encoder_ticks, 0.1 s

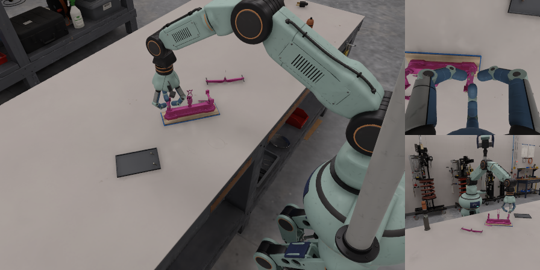R joints -4 48 67 -1 56 -22, 611 47 95, 0 0 -100, 89 45 0, 22, tips 0 -19 131, 16 9 131, -16 9 131. Torso joints 253. Base. Camera -14 649 836, 42 -54 -73, -79 -61 -1
2001,2595,2810,2042,2681,1794,22,0,-19,131,16,9,131,-16,9,131,253,0,0,2048

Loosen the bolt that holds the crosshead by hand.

2001,2601,2811,2042,2674,2032,0,0,-4,122,-3,-2,115,3,-2,116,253,0,0,2048
